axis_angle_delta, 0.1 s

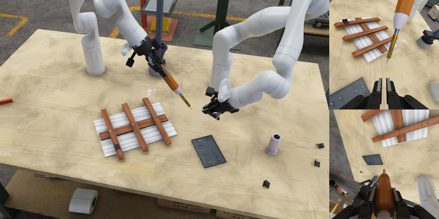R 353 104 294, 7 61 -79, -94 -22 -26, 30. L 393 299 165, -26 -62 -74, -96 7 28, 8. Camera 1254 307 1014, -69 -15 -71, -21 98 0

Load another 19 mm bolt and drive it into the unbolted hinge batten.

right position: 0.2 -1.0 0.2; rotation: -1.00 0.07 0.00 7.6; gripper: 0.0
left position: 0.4 0.1 -0.2; rotation: 0.45 0.49 0.75 9.8; gripper: 0.9
